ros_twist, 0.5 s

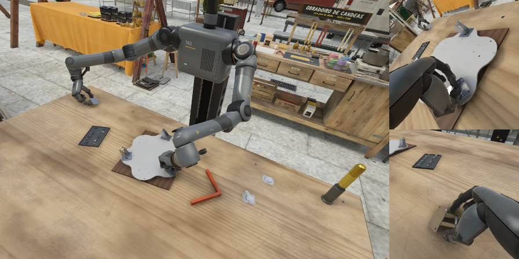R 401 -592 16, -23 48 -85, 96 26 -12, 27, tips 17 16 123, 26 76 125, 6 43 75, -13 40 66. L 586 134 29, -2 -1 -100, 32 95 -1, 0, tips 18 -35 108, 25 -57 109, 6 -45 63, -14 -43 56. Camera 1036 404 690, -72 -30 -63, -46 88 11

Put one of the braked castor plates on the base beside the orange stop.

right_twist: {linear: {x: 0.000, y: 0.000, z: 0.000}, angular: {x: 0.00, y: 0.00, z: 0.00}}
right_gripper: {position: 0.026}
right_thumb: {thumb_x: 0.000, thumb_y: 0.000, thumb_z: 0.000}
right_index: {index_x: 0.000, index_y: 0.000, index_z: 0.000}
right_middle: {middle_x: 0.000, middle_y: 0.000, middle_z: 0.000}
right_ring: {ring_x: 0.000, ring_y: 0.000, ring_z: 0.000}
left_twist: {linear: {x: 0.001, y: 0.001, z: -0.006}, angular: {x: 0.04, y: -0.01, z: -0.12}}
left_gripper: {position: 0.000}
left_thumb: {thumb_x: 0.000, thumb_y: 0.000, thumb_z: 0.000}
left_index: {index_x: 0.000, index_y: 0.000, index_z: 0.000}
left_middle: {middle_x: 0.000, middle_y: 0.000, middle_z: 0.000}
left_ring: {ring_x: 0.000, ring_y: 0.000, ring_z: 0.000}
